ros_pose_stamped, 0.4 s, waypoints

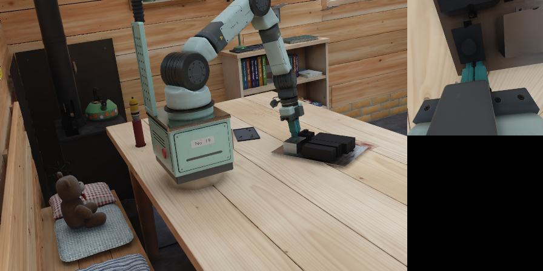R 454 68 30, 7 -15 -99, -90 -43 0, 6. Camera -417 -1296 622, 32 89 -33, 92 -37 -11
pose: {position: {x: 0.4542, y: 0.0678, z: 0.0303}, orientation: {x: 0.844, y: -0.530, z: 0.072, w: 0.045}}
gripper: {position: 0.0061}

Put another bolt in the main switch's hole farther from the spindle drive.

pose: {position: {x: 0.4540, y: 0.0657, z: 0.0272}, orientation: {x: 0.844, y: -0.530, z: 0.072, w: 0.045}}
gripper: {position: 0.0001}
